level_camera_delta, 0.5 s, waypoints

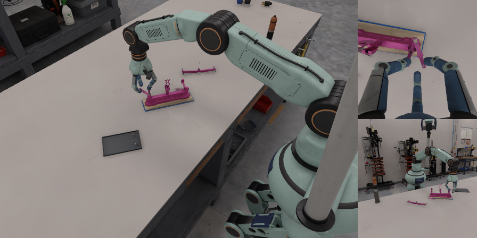R -159 749 903, 0 100 0, -100 0 5, 32, tips 0 -24 146, 21 12 147, -20 12 146. Base. Camera 836, 0 73 69, 100 1 0

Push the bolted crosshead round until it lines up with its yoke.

R501500502500500500485t500500500i493494496m499500500
